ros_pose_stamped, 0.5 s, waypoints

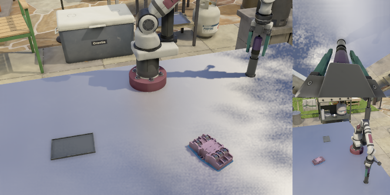R 81 478 123, 1 0 -100, -75 -66 0, 58. Camera 1089 -298 744, -78 21 -59, 27 96 -1
pose: {position: {x: 0.0810, y: 0.4776, z: 0.1232}, orientation: {x: 0.910, y: -0.414, z: 0.005, w: 0.000}}
gripper: {position: 0.0582}

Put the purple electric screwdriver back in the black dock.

pose: {position: {x: 0.0826, y: 0.4769, z: 0.1766}, orientation: {x: 0.910, y: -0.414, z: 0.005, w: 0.000}}
